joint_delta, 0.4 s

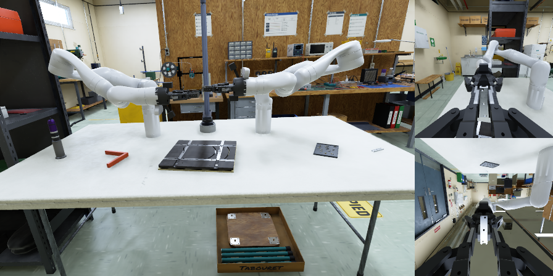R joints -44 70 -68 120 -59 35 146, 430 -41 293, -1 100 0, -100 -1 0, 30. L joints -44 73 -77 120 -55 26 139, 430 23 314, 0 -100 -1, -100 0 0, 13. Camera 1373 41 430, -94 -3 -33, -2 100 -4

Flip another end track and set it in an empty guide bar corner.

R521521490501480467526500 L500501500500500500501495
